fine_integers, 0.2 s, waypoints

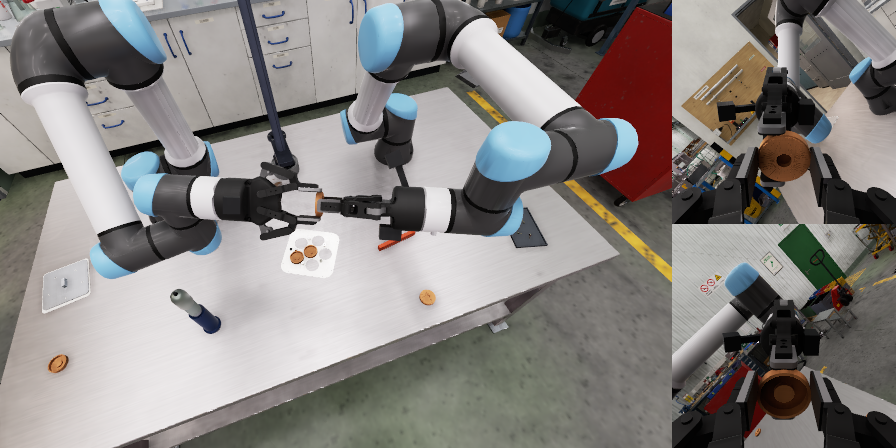R 538 -21 425, 43 90 0, 64 -30 -70, 42. L 550 21 419, -42 -91 0, -64 30 -71, 42. Camera 871 -69 829, -56 16 -81, 33 94 -4
53836,-2094,42548,-16288,-2888,-9593,4227,55029,2115,41884,3115,-17560,14641,4210

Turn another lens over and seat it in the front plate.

53819,-2096,42568,-16272,-2883,-9606,3022,54991,2058,41887,3142,-17574,14632,3015
